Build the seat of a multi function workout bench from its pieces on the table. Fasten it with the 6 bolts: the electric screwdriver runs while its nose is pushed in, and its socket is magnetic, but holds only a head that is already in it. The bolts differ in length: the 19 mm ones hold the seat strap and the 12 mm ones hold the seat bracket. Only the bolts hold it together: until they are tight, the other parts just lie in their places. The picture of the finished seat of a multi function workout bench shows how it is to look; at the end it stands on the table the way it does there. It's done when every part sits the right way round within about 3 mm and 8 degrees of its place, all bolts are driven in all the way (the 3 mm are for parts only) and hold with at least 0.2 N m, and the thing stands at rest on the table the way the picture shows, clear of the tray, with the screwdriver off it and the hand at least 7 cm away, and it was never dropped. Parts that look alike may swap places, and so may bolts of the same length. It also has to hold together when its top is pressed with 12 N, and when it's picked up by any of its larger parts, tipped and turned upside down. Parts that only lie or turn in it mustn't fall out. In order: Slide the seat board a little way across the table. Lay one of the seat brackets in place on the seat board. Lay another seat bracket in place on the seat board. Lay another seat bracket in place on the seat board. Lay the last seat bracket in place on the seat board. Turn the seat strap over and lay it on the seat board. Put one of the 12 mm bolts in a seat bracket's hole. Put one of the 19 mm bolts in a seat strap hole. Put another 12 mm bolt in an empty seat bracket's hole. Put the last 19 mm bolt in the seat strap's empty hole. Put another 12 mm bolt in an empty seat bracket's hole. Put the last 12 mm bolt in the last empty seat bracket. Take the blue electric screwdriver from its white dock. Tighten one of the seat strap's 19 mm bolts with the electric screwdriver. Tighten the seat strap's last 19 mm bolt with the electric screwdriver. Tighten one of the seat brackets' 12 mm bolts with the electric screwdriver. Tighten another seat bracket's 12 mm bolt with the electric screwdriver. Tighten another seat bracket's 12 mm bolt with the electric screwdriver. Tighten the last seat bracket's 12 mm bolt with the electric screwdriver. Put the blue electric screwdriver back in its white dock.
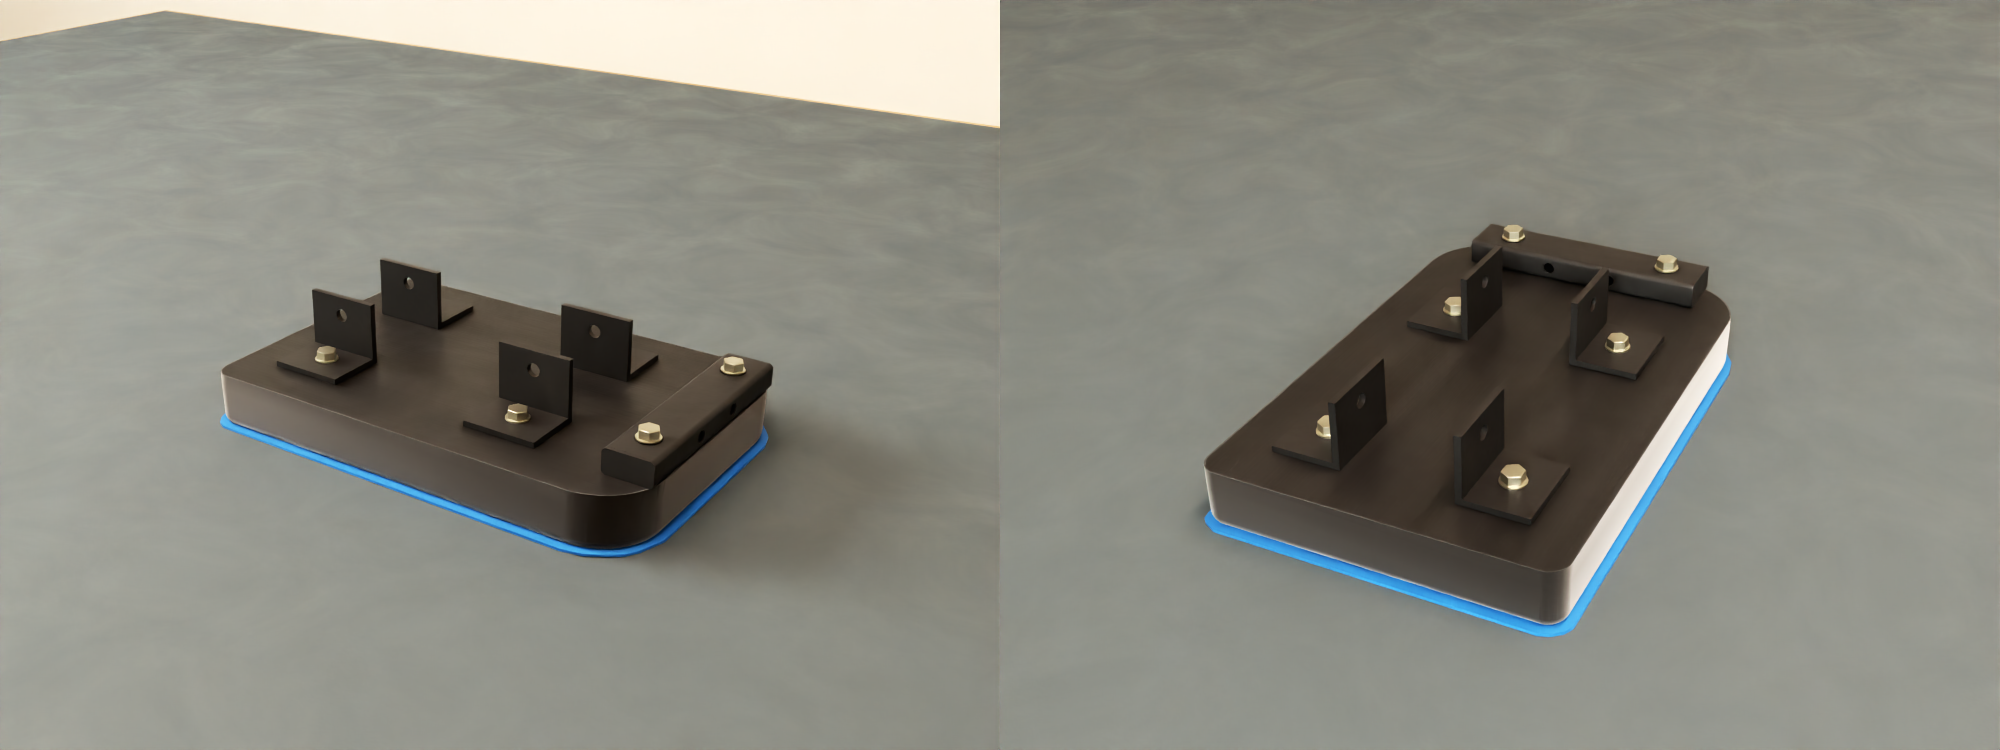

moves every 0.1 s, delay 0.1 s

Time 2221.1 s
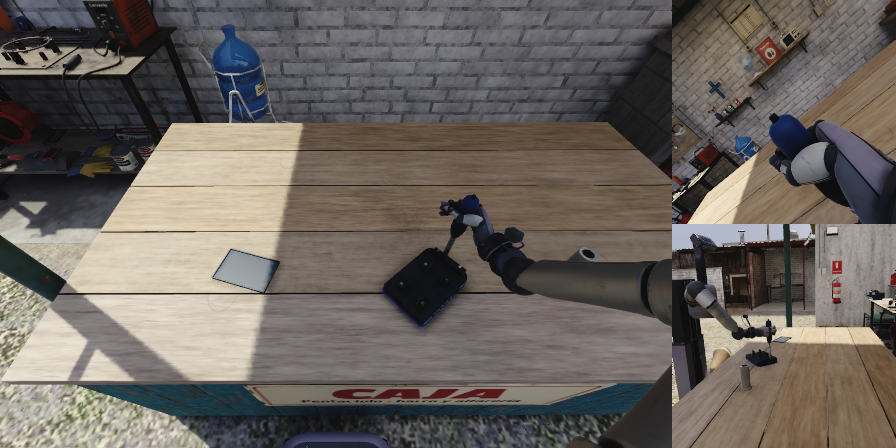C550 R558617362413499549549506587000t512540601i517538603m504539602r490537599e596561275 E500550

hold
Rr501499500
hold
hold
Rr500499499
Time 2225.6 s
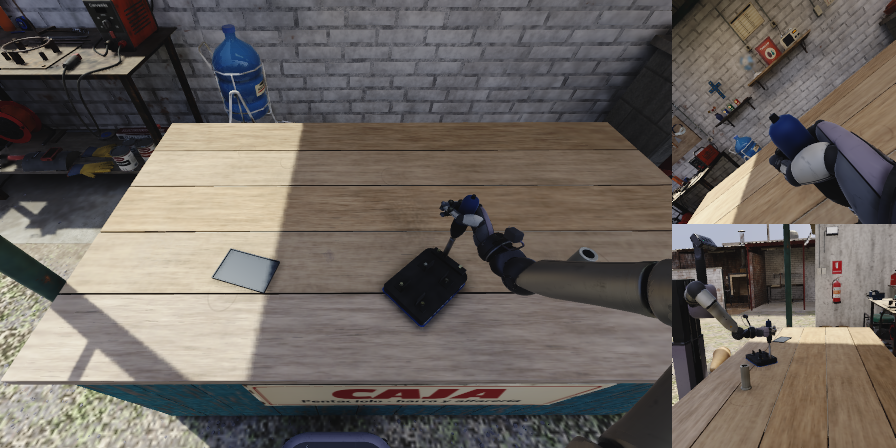C550 R558617362413499549549506587000t512540601i517538603m504539602r490535597e596561275 E500550

hold
hold
Ri498477485
hold
hold
Ri498477485
Ri498478485
hold
Ri498477484
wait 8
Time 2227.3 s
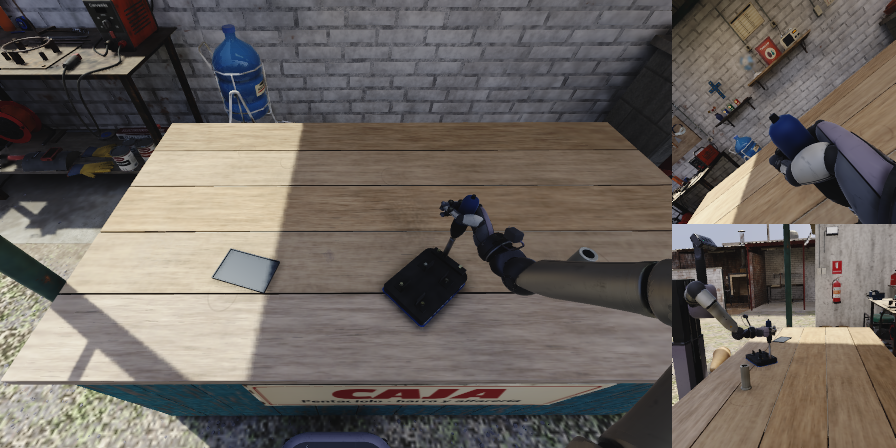C550 R558617362413499549549506587000t512540601i517538603m504539602r490535597e596561275 E500550

Rt512524486
hold
hold
Ri498478485
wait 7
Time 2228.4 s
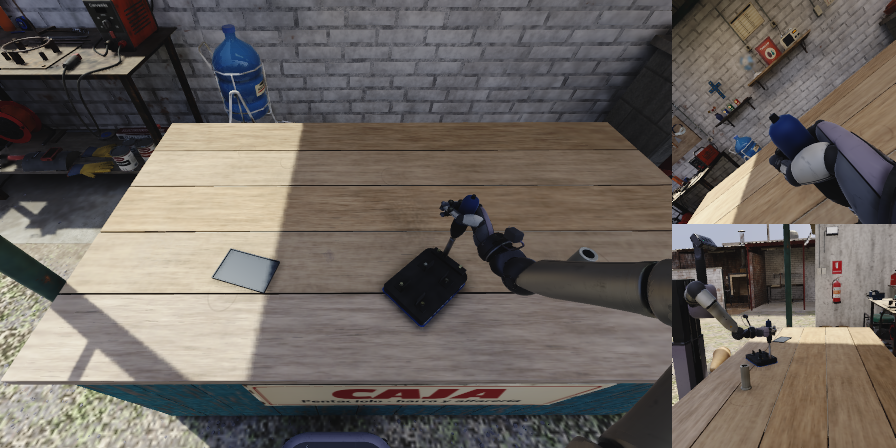C550 R558617362413499549549506587000t512540601i517538603m504539602r490536598e596561275 E500550

Rr500500501
hold
hold
Rr501498499
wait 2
Rr500499499
hold
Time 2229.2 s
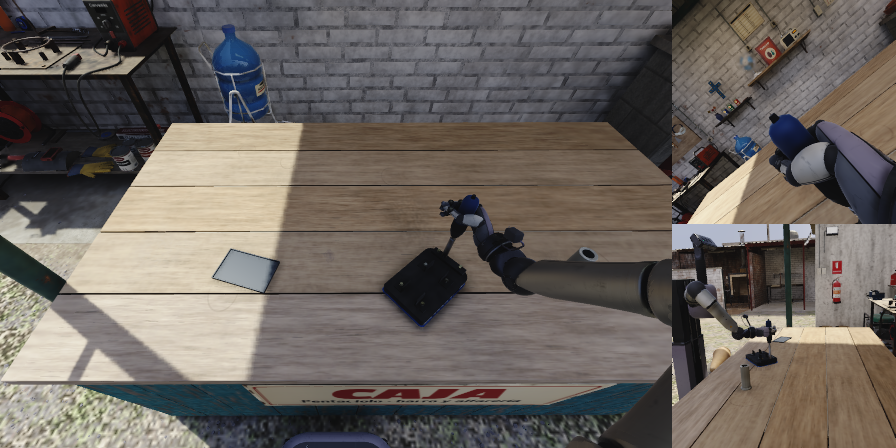C550 R558617362413499549549506587000t512540601i517538603m504539602r491535597e596561275 E500550

hold
hold
hold
Rr500501500
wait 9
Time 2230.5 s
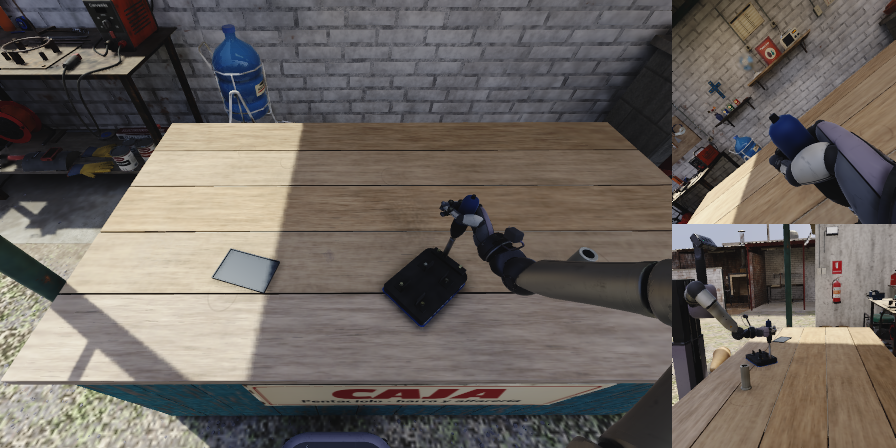C550 R558617362413499549549506587000t512540601i517538603m504539602r491536597e596561275 E500550

hold
hold
hold
hold
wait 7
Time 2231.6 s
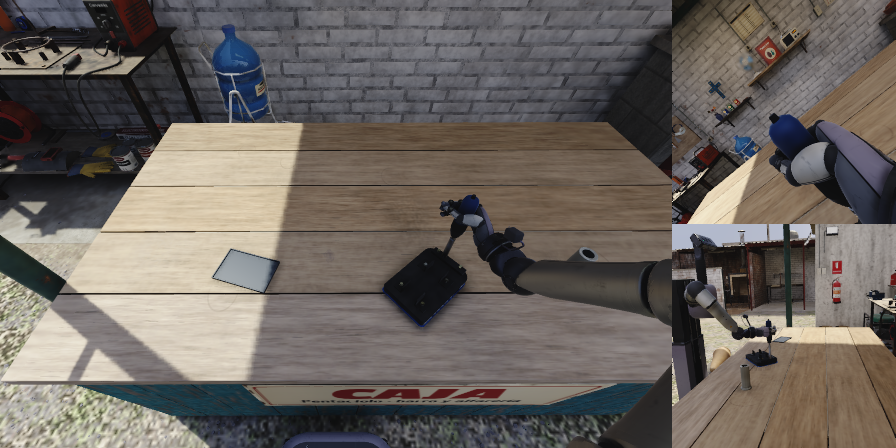C550 R558617362413499549549506587000t512540601i517538603m504539602r491536597e596561275 E500550

hold
Rr500501500
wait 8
Rt513524486
hold
Rr500501500
hold
Rt512523486i498477484r499505503
hold
hold
hold
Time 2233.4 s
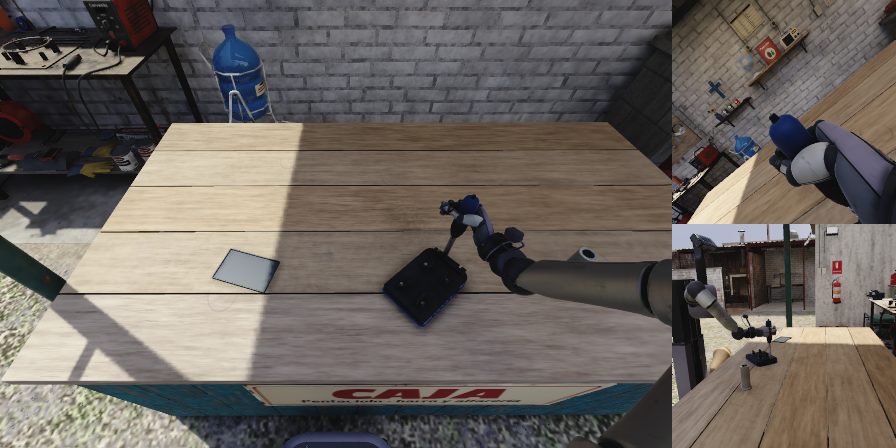C550 R558617362413499549549506587000t512540601i517538603m504539602r490541600e596561275 E500550

Rt512523487
hold
hold
hold
Rr500499500
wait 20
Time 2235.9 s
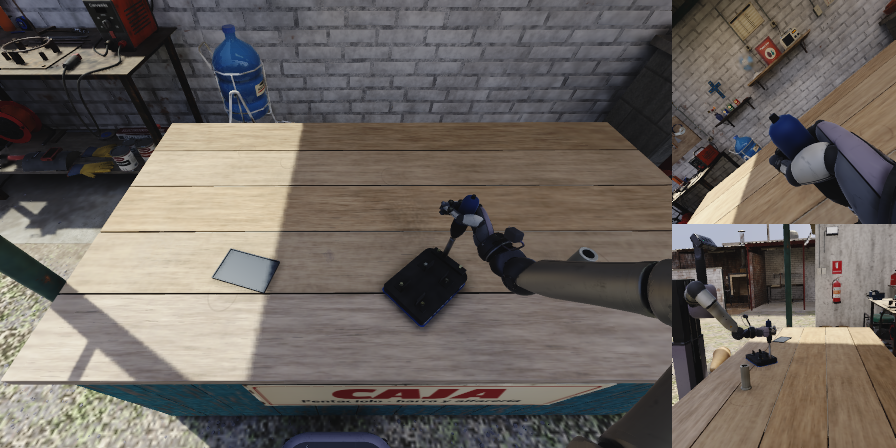C550 R558617362413499549549506587000t512540601i517538603m504539602r490541600e596561275 E500550

hold
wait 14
R499498500
R500495500
R500491500
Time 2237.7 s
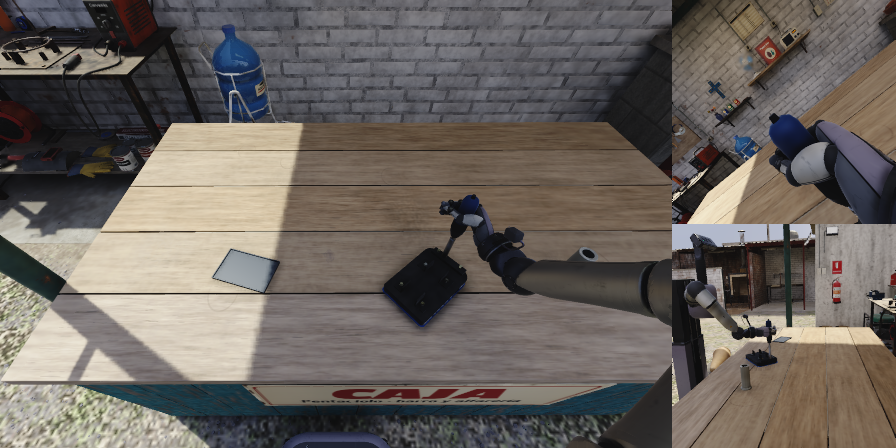C550 R558617362413500549549506587000t512540601i517538603m504539602r490541600e596561275 E500550

R498487501
R496485502
R494488504
R493491506
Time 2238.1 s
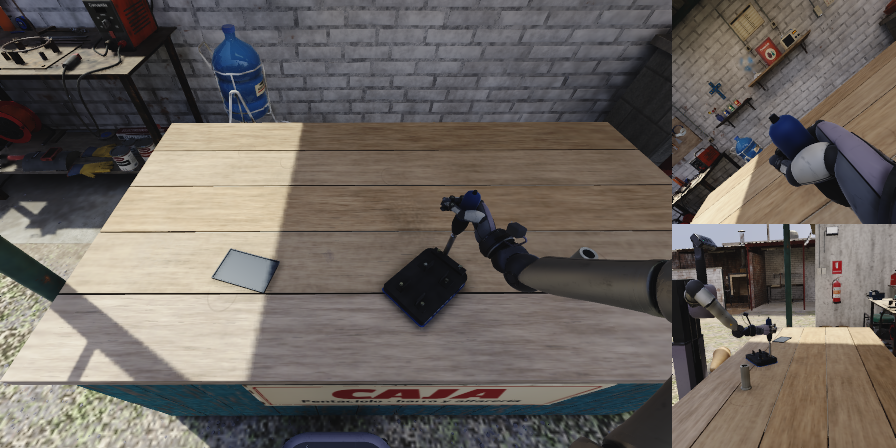C550 R557613362413499549549506587000t512540601i517538603m504539602r490541600e596560273 E500550

R493494506
R494495505
R495496504
R496496502
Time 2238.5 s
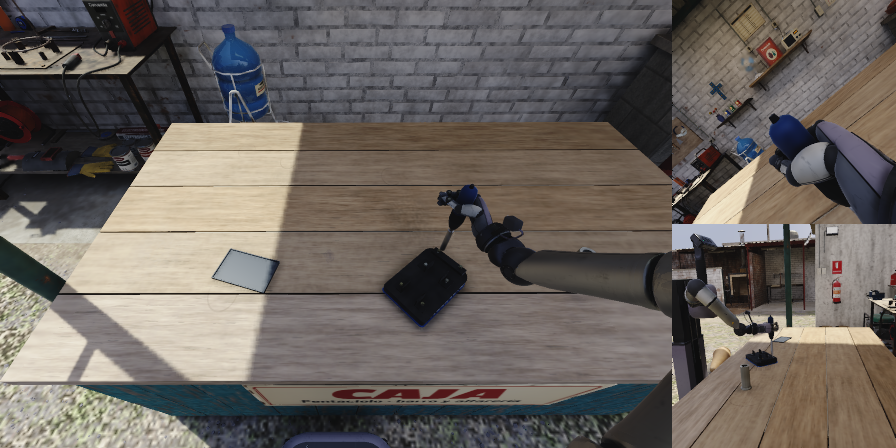C550 R556612364413499549549506587000t512540601i517538603m504539602r490541600e595558274 E500550

R497497501
hold
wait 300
R499500500500500500500
R499502500500500501500
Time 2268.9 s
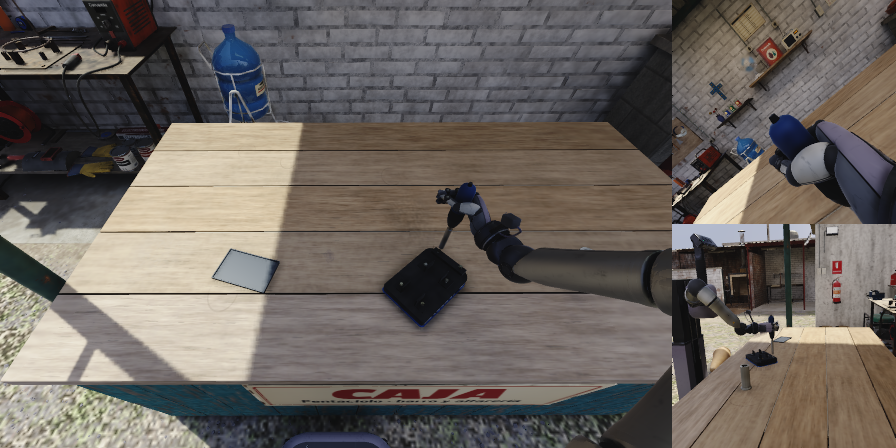C550 R555611365413499549549506587000t512540601i517538603m504539602r490541600e595558275 E500550

R499503500
R499504500
R499503499
R499503499
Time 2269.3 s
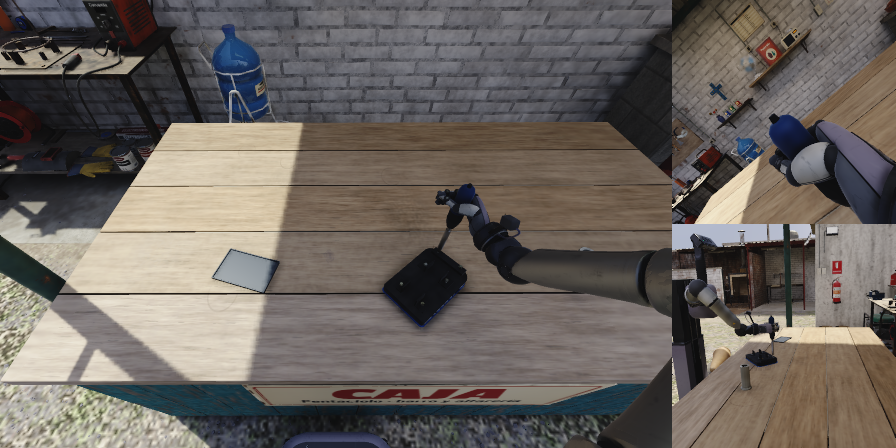C550 R555613365413498549548507587000t512540601i517538603m504539602r490541600e595559276 E500550

R499502499
hold
hold
R499500499
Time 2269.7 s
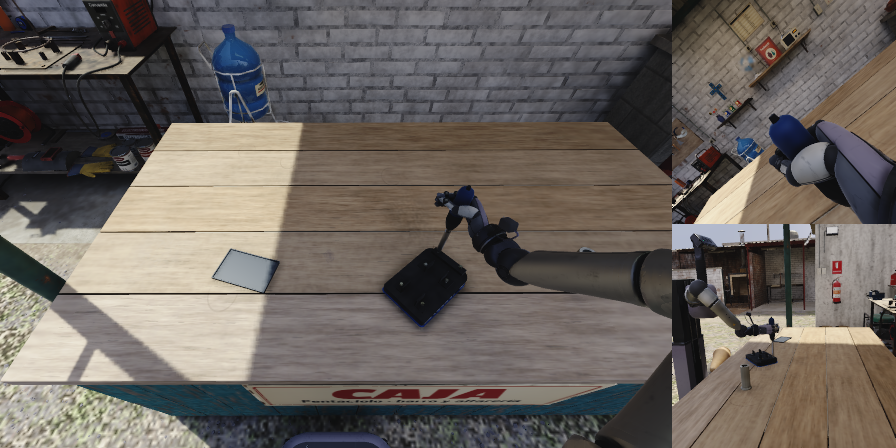C550 R555614365413498549548507587000t512540601i517538603m504539602r490541600e594560276 E500550

hold
hold
hold
hold
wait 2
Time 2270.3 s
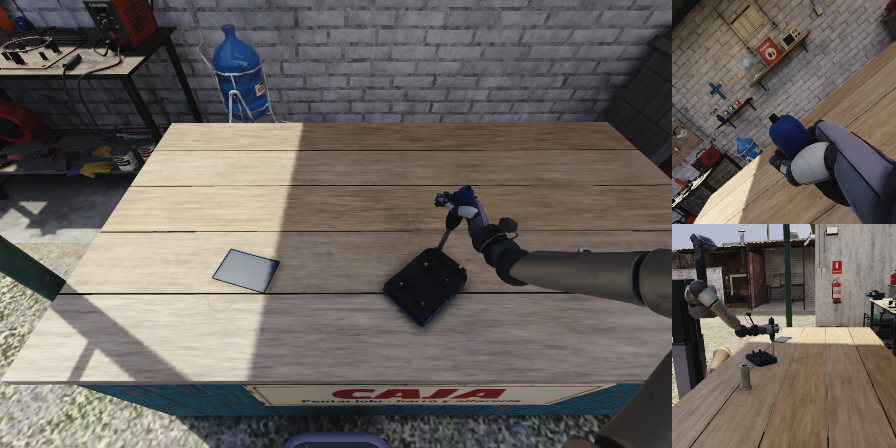C550 R555614365413498549548506587000t512540601i517538603m504539602r490541600e594560277 E500550

hold
hold
hold
hold
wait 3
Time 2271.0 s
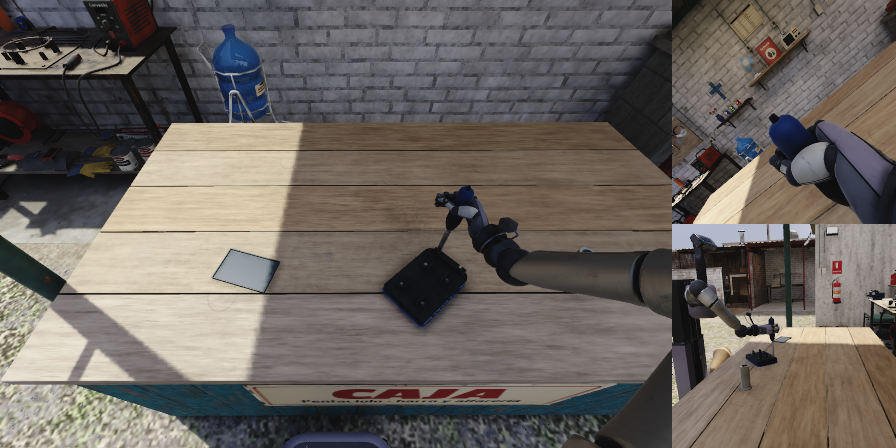C550 R555614365413498549549506587000t512540601i517538603m504539602r490541600e594560277 E500550

hold
hold
hold
hold
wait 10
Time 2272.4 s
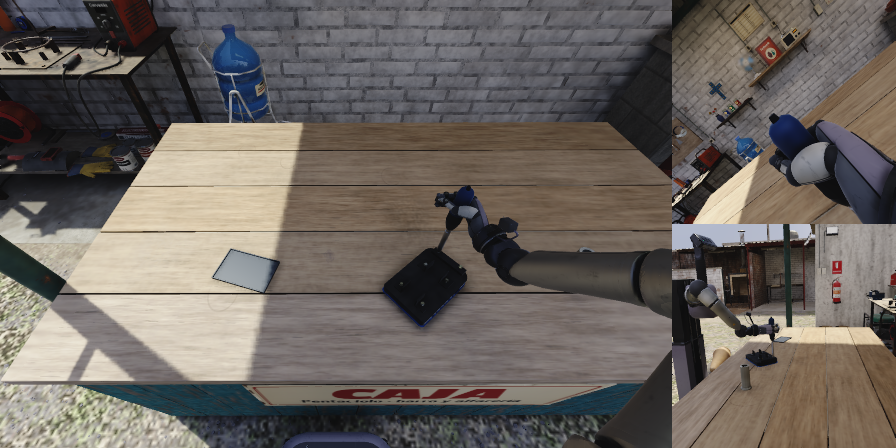C550 R555614365413498549549506587000t512540601i517538603m504539602r490541600e594560277 E500550

hold
hold
hold
hold
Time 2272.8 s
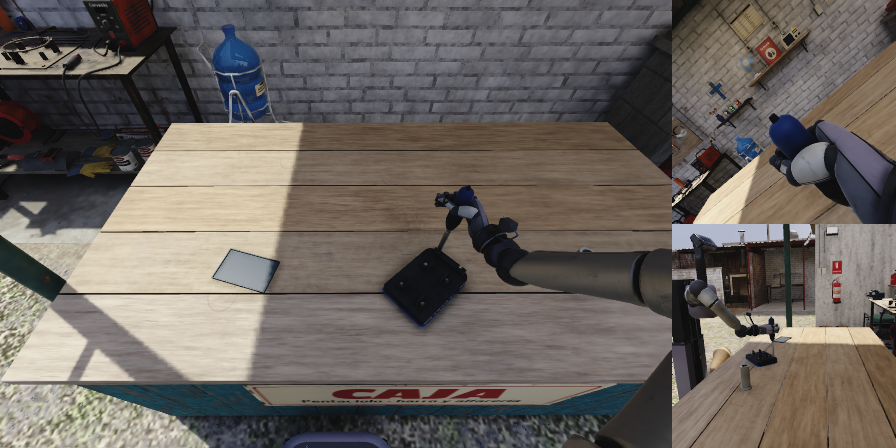C550 R555614365413498549549506587000t512540601i517538603m504539602r490541600e594560277 E500550

hold
hold
hold
hold
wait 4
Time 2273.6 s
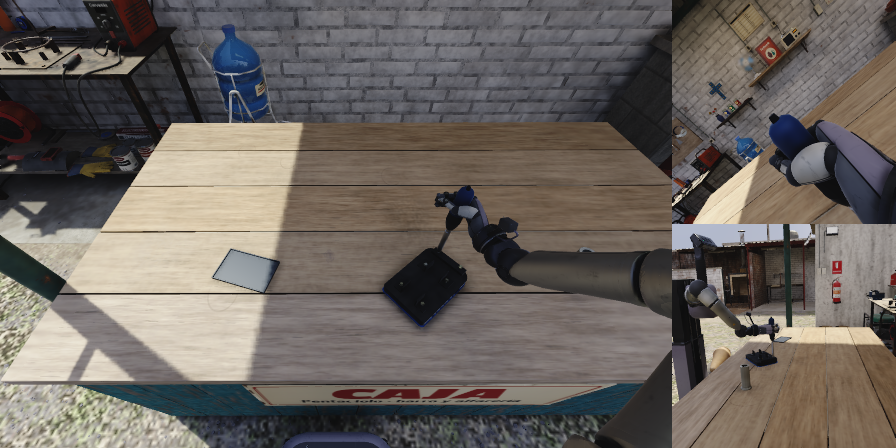C550 R555614365413498549549506587000t512540601i517538603m504539602r490541600e594560277 E500550

hold
hold
hold
hold
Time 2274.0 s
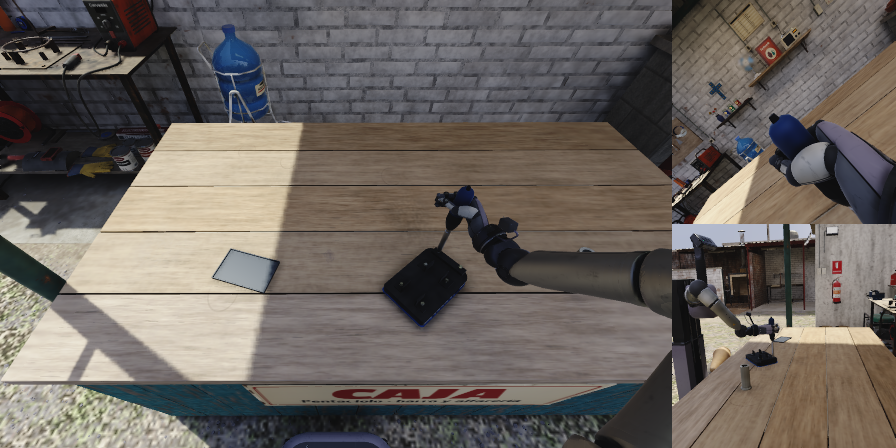C550 R555614365413498549549507587000t512540601i517538603m504539602r490541600e594560277 E500550

hold
hold
hold
hold
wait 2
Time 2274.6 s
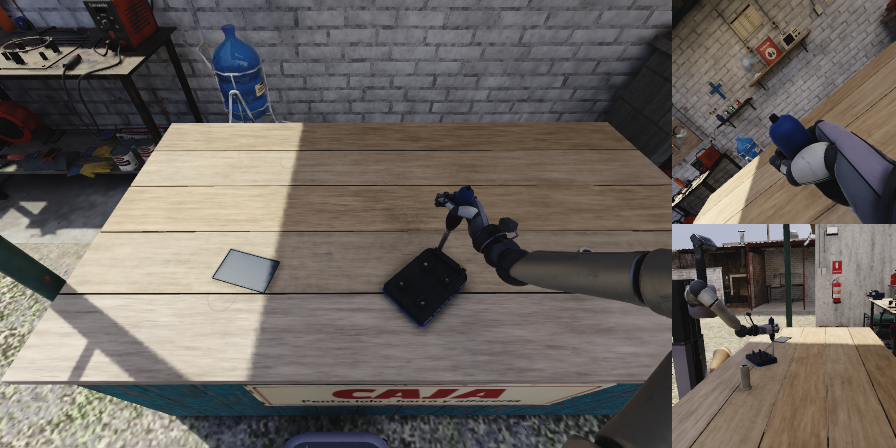C550 R555614365413498549549506587000t512540601i517538603m504539602r490541600e594560277 E500550

hold
hold
hold
hold
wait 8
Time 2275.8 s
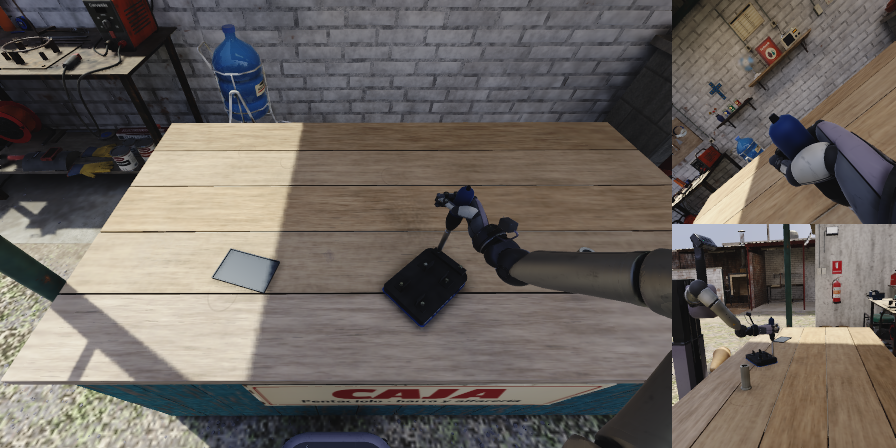C550 R555614365413498549549507587000t512540601i517538603m504539602r490541600e594560277 E500550

hold
hold
hold
hold
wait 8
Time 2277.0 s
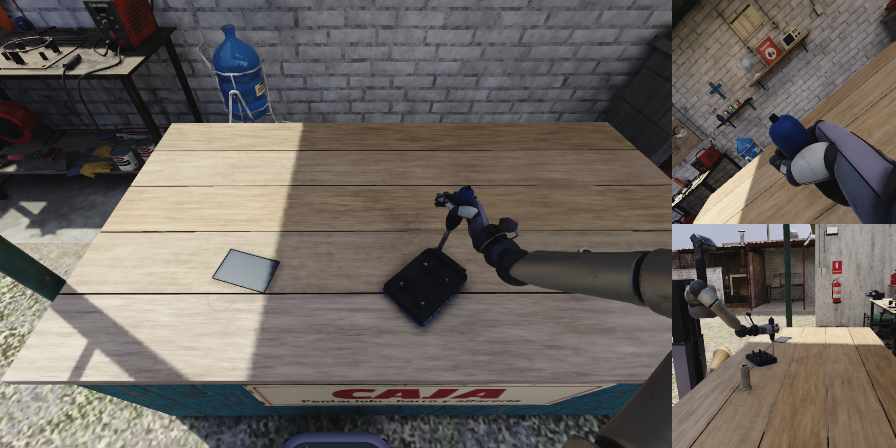C550 R555614365413498549549507587000t512540601i517538603m504539602r490541600e594560277 E500550

hold
hold
hold
hold
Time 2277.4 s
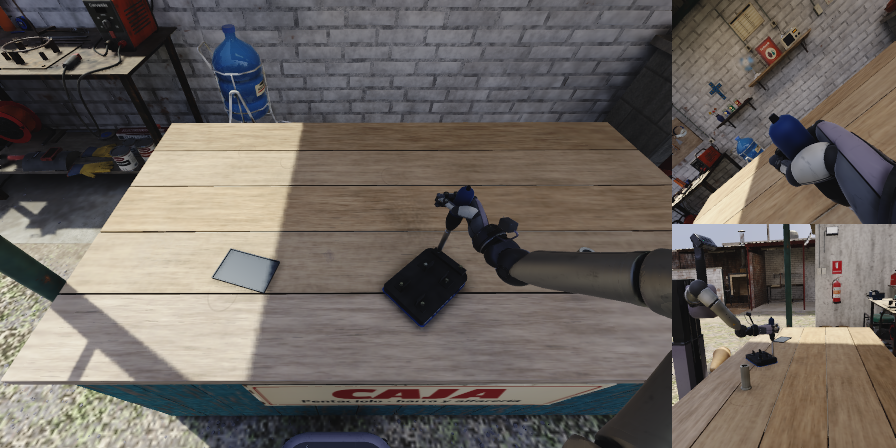C550 R555614365413498549549507587000t512540601i517538603m504539602r490541600e594560277 E500550

hold
hold
hold
hold
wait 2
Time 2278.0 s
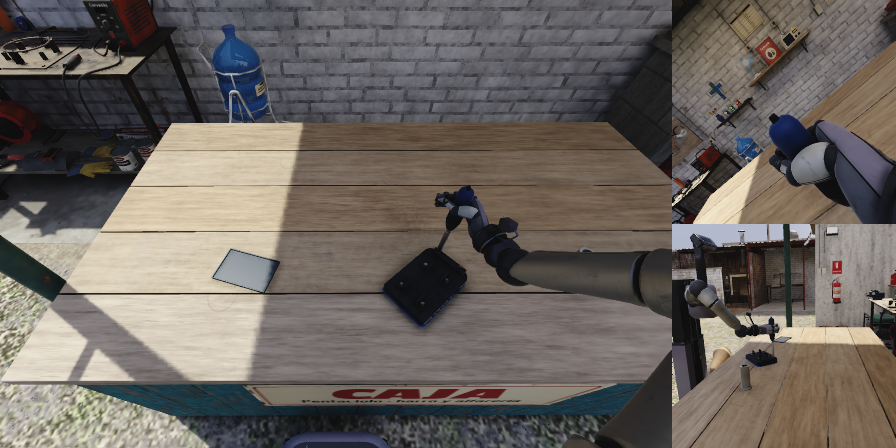C550 R555614365413498549549506587000t512540601i517538603m504539602r490541600e594560277 E500550

hold
hold
hold
hold
hold
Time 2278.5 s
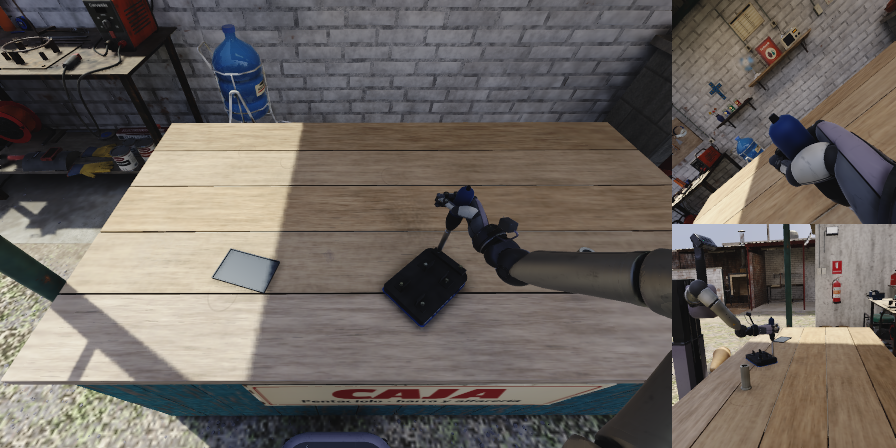C550 R555614365413498549549507587000t512540601i517538603m504539602r490541600e594560277 E500550

hold
hold
hold
hold
hold
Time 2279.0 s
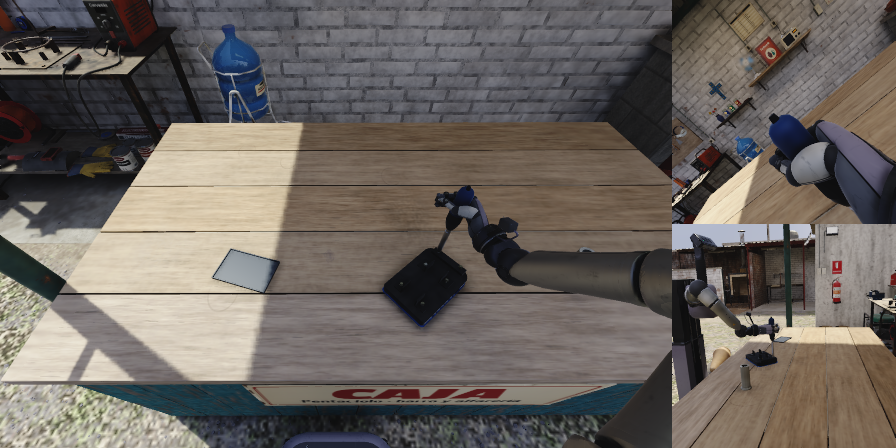C550 R555614365413498549549507587000t512540601i517538603m504539602r490541600e594560277 E500550

hold
hold
hold
hold
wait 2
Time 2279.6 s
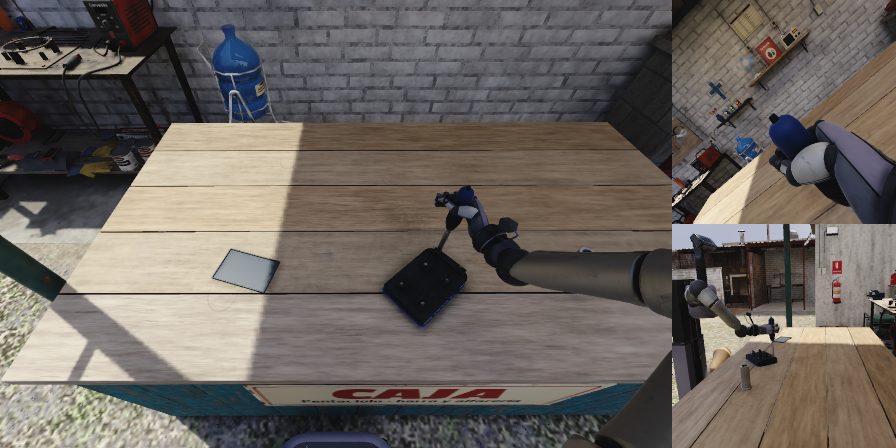C550 R555614365413498549549507587000t512540601i517538603m504539602r490541600e594560277 E500550

hold
hold
hold
hold
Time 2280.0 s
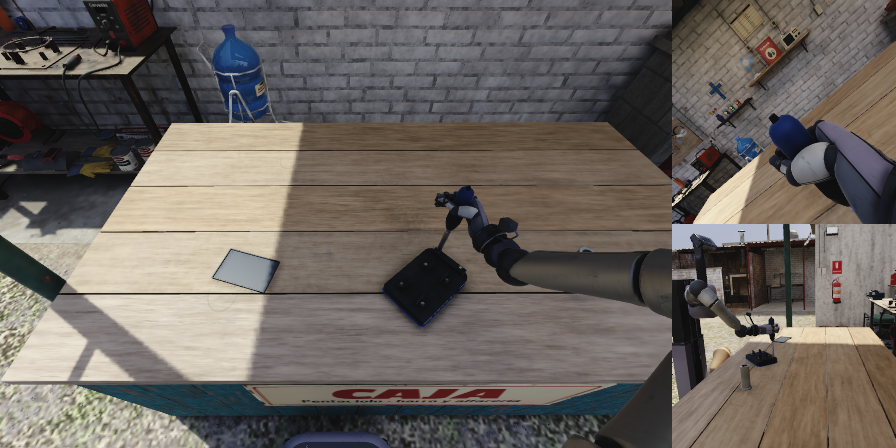C550 R555614365413498549549506587000t512540601i517538603m504539602r490541600e594560277 E500550

hold
hold
hold
hold
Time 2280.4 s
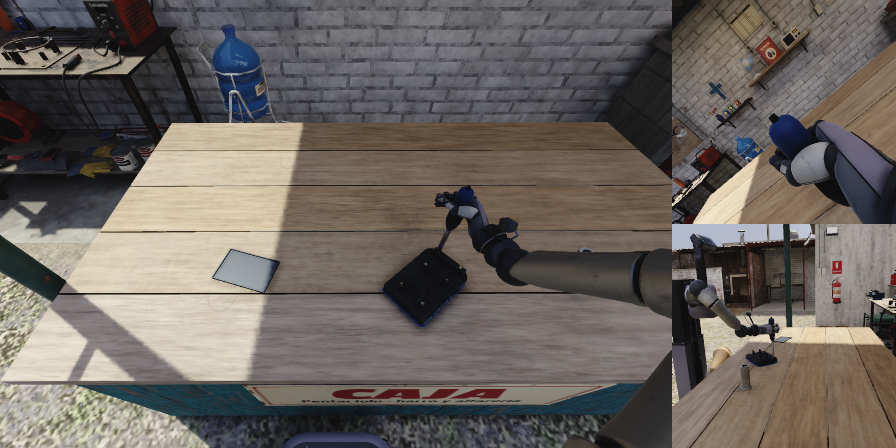C550 R555614365413498549549507587000t512540601i517538603m504539602r490541600e594560277 E500550

hold
hold
hold
hold
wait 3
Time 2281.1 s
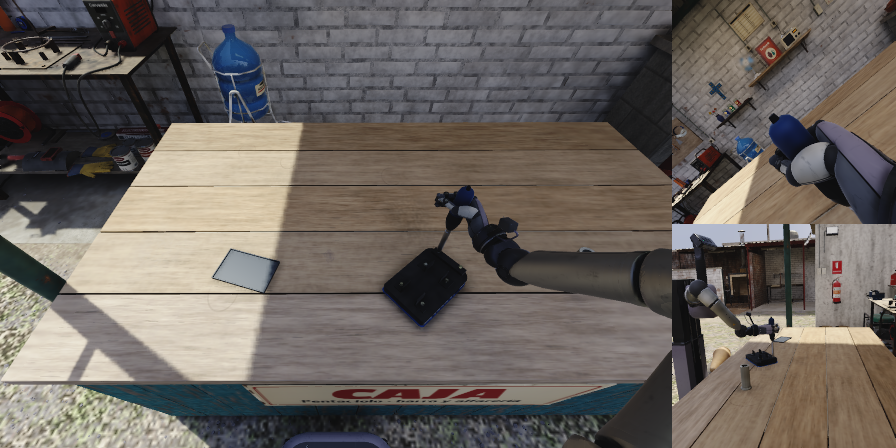C550 R555614365413498549549507587000t512540601i517538603m504539602r490541600e594560277 E500550

hold
hold
hold
hold
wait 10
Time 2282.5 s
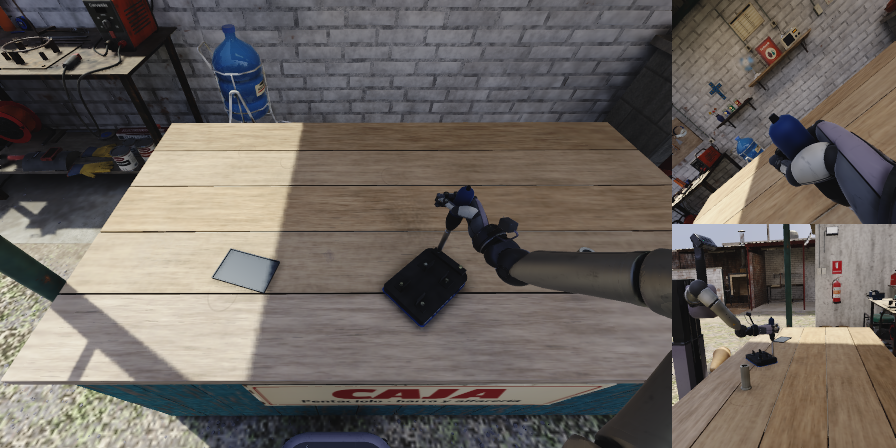C550 R555614365413498549549507587000t512540601i517538603m504539602r490541600e594560277 E500550

hold
hold
hold
hold
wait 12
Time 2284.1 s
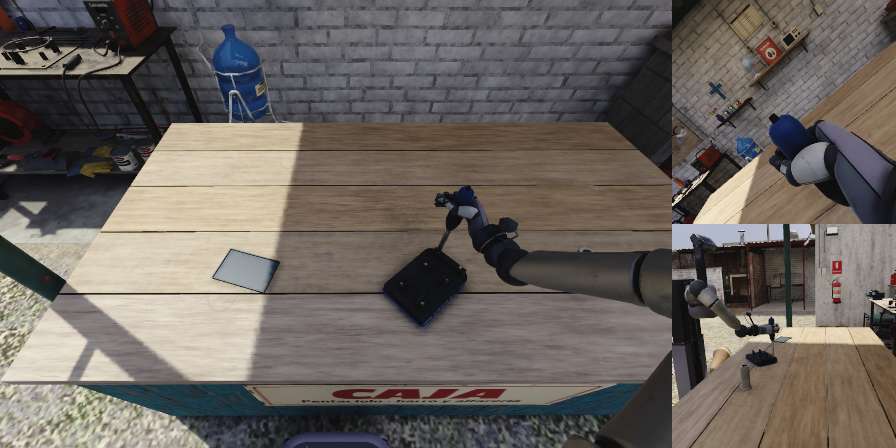C550 R555614365413498549549507587000t512540601i517538603m504539602r490541600e594560277 E500550

hold
hold
hold
hold
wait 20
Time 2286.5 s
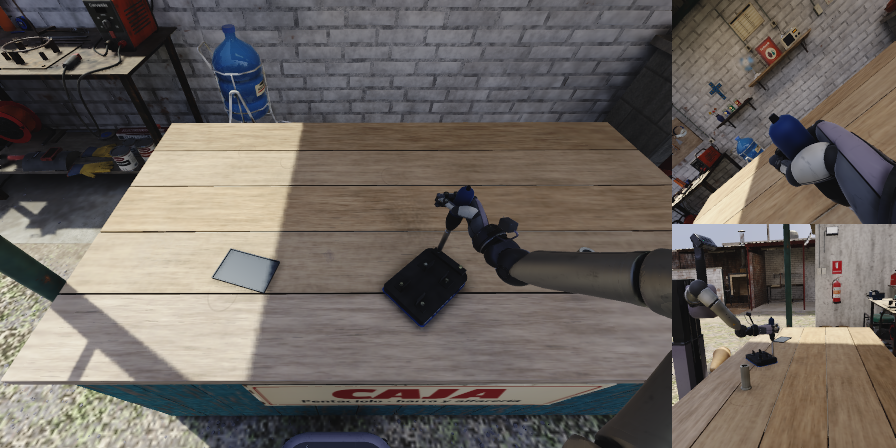C550 R555614365413498549549507587000t512540601i517538603m504539602r490541600e594560277 E500550

hold
hold
hold
hold
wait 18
